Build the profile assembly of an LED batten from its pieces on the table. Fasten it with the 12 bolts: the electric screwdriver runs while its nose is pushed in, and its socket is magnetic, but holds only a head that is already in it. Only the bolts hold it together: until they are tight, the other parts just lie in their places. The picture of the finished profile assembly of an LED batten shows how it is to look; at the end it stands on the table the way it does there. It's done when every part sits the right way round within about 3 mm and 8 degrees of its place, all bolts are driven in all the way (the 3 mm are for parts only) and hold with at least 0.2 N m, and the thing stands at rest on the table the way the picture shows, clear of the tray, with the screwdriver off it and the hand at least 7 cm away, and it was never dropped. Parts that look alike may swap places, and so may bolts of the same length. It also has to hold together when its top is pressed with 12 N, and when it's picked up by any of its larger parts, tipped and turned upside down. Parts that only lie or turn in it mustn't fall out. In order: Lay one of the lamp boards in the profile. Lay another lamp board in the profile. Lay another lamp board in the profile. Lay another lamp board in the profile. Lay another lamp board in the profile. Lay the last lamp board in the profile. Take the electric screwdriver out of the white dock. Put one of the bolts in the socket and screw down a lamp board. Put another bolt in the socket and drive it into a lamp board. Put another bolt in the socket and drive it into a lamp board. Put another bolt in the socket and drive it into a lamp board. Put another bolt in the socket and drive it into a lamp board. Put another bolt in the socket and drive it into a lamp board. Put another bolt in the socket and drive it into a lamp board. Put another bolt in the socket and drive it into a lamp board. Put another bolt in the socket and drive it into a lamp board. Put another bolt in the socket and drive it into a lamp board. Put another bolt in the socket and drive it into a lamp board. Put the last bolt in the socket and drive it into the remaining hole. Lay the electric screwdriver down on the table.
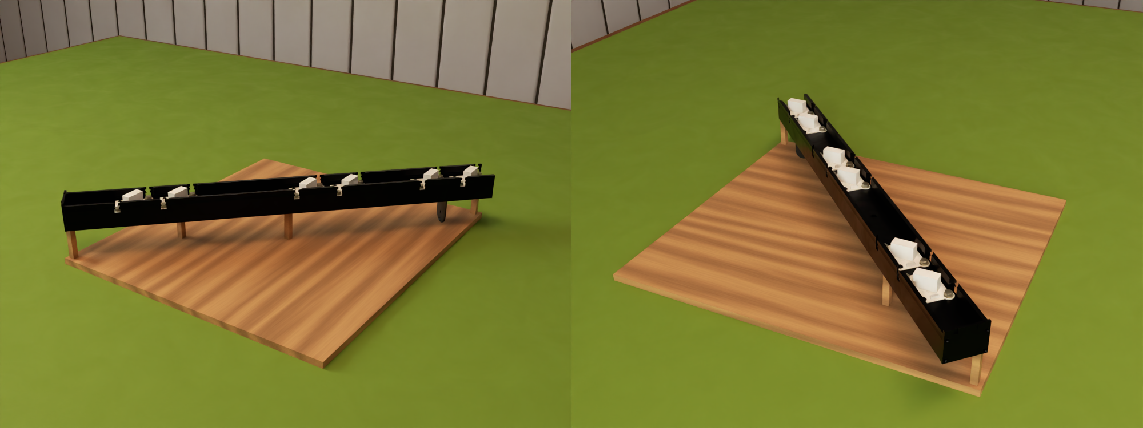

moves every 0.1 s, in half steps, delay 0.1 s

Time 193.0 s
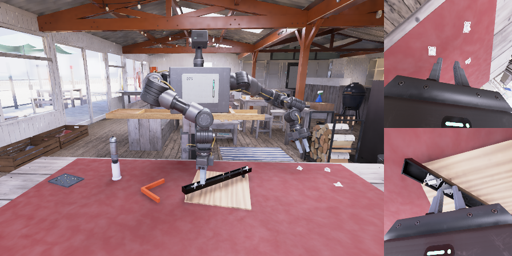C514 R511618469500600500521500598024e459518475 L661609537520591464553459426028e655540621

L485536492538556509500
L485536492538554509500
L488528492529544506500
L492520494521532505500e527448422
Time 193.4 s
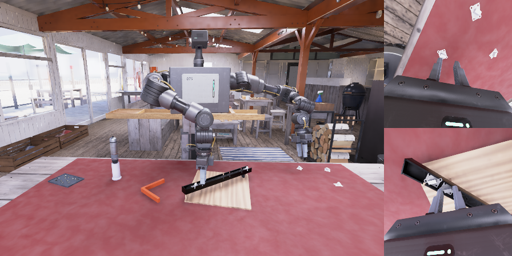C514 R511618469500600500521500598023e459518475 L658616536505599484522483404028e665528602

L492516497517524504500e517458433
L497514500514522504500e511474444
L500510500513518502500e502504466
L497512500511516503500
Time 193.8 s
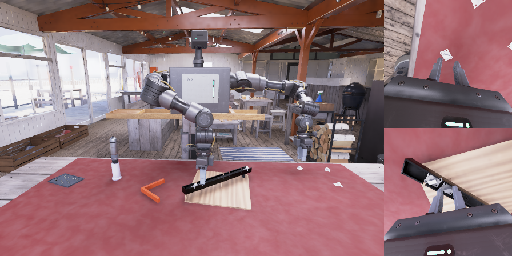C514 R511618469500600500521500598023e459518475 L657620536501600495505495400028e668522591

hold
L494508500504506502500
hold
hold
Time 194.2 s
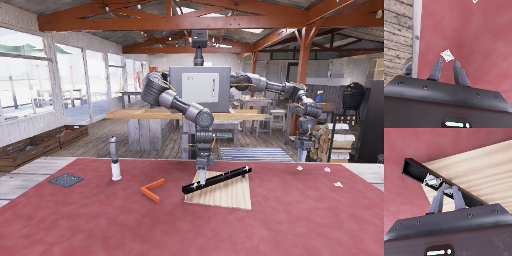C514 R511618469500600500521500598023e459518475 L656621535500600499499499400028e667528590

hold
hold
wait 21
L500510500
L500524500
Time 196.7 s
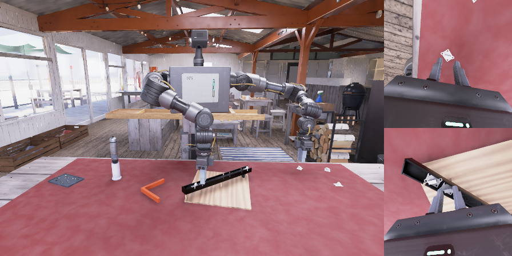C514 R511618469500600500521500598023e459518475 L656621535500600499499499400028e666528590

L499536501
L499540499
L500536500
L500528500
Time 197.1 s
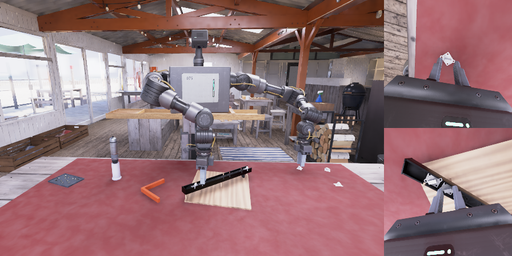C514 R511618469500600500521500598023e459518475 L656629535500600499499499400028e665536590

L499516501
hold
hold
hold
hold
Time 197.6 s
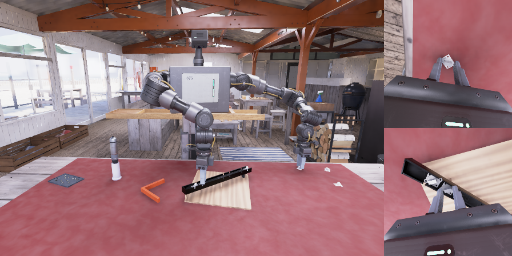C514 R511618469500600500521500598024e459518475 L656631535500600499499499400028e664537591

hold
hold
hold
L500498500
L500496500
L500496500
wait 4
L500498500500500500497
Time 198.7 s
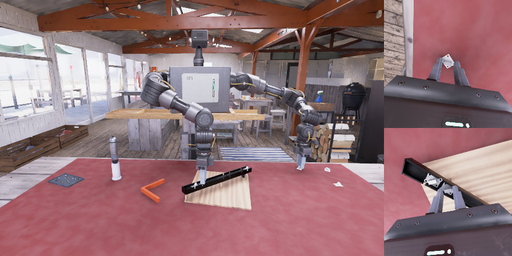C514 R511618469500600500521500598024e459518475 L656630535500600499499499400028e664537591

L500498500500500500496
hold
L500500500500500500497
hold
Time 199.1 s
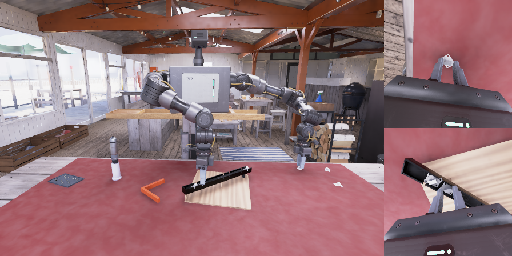C514 R511618469500600500521500598024e459518475 L656630535500600499499499400021e664537591

L500500500500500500497
hold
L500500500500500500497
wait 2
L500500500500500500496
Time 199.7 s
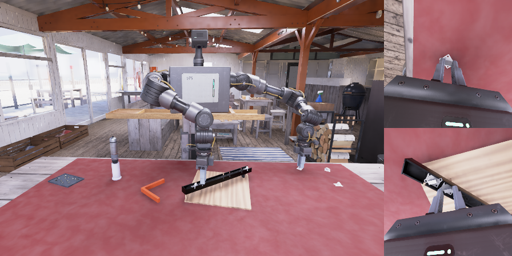C514 R511618469500600500521500598023e459518475 L656630535500600499499499400018e664537591

L500500500500500500509
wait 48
L497490500
R500498500 L497470500
R500496500 L489448497
R500494500 L471432489500502500500e515444484
R500492500 L449426482500504500500e513454472
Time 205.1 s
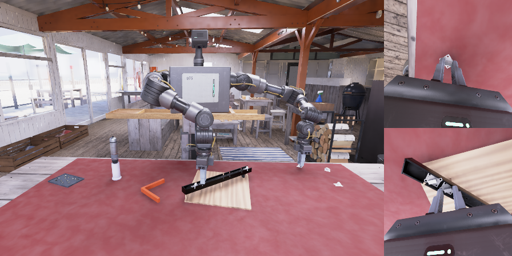C514 R511618469500600500521500598023e459517475 L655623535500600499499499400018e666530589

R500492500 L430424474500506500500e506478465
R497492500 L429438475e500504462
L443454479501504501500e500502462
R499498501 L457468485e502490463
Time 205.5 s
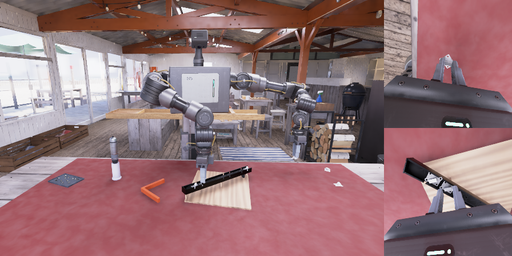C514 R511616469500600500521500598023e459516475 L642610530500600499496499400018e667527582

R501496501 L465468486500504500500e503476465
R500496500 L467470487e502472466
R500496500 L465472488e502472466
R500496500 L464472487501502501500e500470462
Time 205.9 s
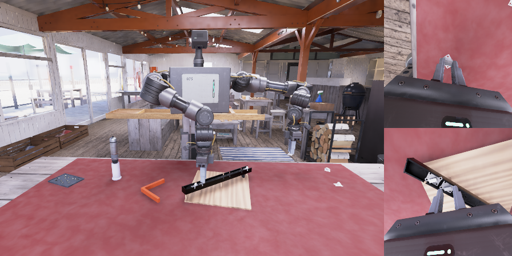C514 R511615469500600500521500598023e459515475 L635604528500600499494499400018e667522575

R499498501 L464472487e499472460
R500494500 L465470486501502501500e498470462
R500496500 L462468485500502500500e496468457
R500494500 L447458480500504500500e492460440
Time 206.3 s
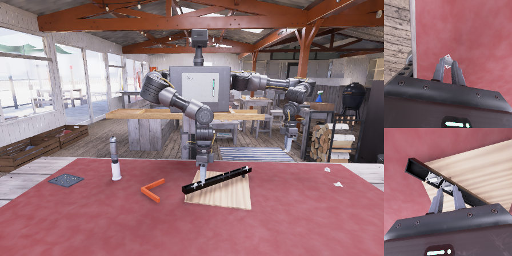C514 R511615469500600500521500598023e459515475 L628598525500600500493499400018e667516567

R499492499e496500498 L432450475500506500500e485452421
R500490500 L418450469500506500500e474444400
R497494500 L411462467501506499500e460440388
R501488499e497492497 L401476463501506501500e445434374
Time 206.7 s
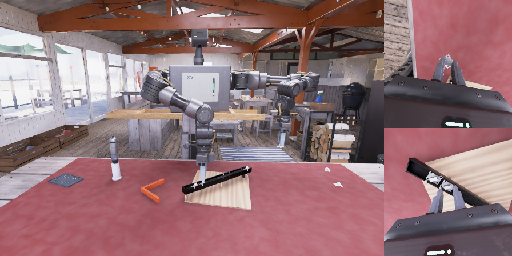C514 R511613469500600500521500598023e459513475 L614589520500600499489499401018e662505548

R499496501 L398502465501506501500e428442373
R499496501 L401520465500506500500e415460377
R500488497e499488499 L403528464500506500500
R500490500 L404538466
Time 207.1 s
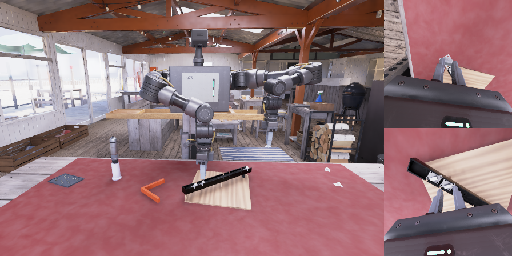C514 R511612469500600500521500598023e458514475 L595590513501600499485499401018e646497523

R501490501 L404542466500504503500
R500496503 L407544466499506501500
R500496500 L407544466499506501500e405532424
R499496499 L417544470500506500500
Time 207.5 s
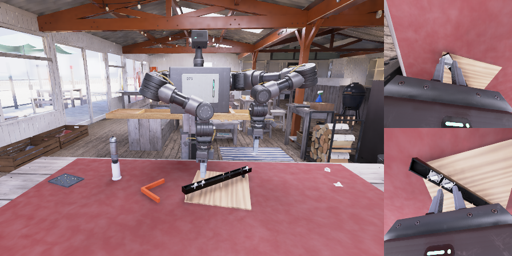C514 R512610469500600500521500598023e458512475 L576598506500600500482500402018e627503505

R499496501 L432546475
L458546487
R501496501 L483542494
L499528499
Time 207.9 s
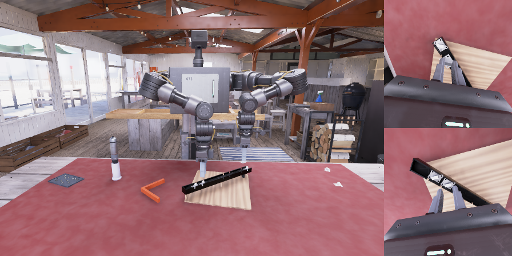C514 R511610469500600500521500598023e458512475 L564608502500600500480500402018e617511499

hold
hold
hold
hold
